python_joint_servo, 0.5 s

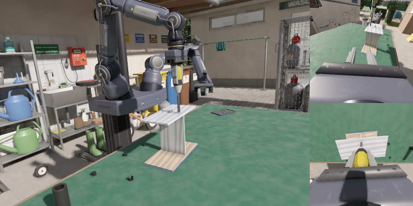R joints -7 28 0 88 -22 68 10, 497 -209 334, 0 0 -100, 10 -100 0, 33. L joints 62 58 38 112 44 41 30, 439 147 207, 34 -92 -19, -94 -35 0, 32. Torso joints 595. Base. Camera 929 -908 436, -61 76 -23, 79 61 -7
right.servo_j([-0.120, 0.481, -0.002, 1.538, -0.378, 1.187, 0.175])
right.gripper.move(0.033)
left.servo_j([1.079, 1.011, 0.661, 1.962, 0.767, 0.716, 0.531])
left.gripper.move(0.032)
torso.move(0.595)
base.move(0.000, 0.000, 0.000)

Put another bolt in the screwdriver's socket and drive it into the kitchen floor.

right.servo_j([-0.116, 0.488, -0.002, 1.543, -0.376, 1.174, 0.174])
right.gripper.move(0.000)
left.servo_j([1.079, 1.012, 0.661, 1.961, 0.767, 0.717, 0.532])
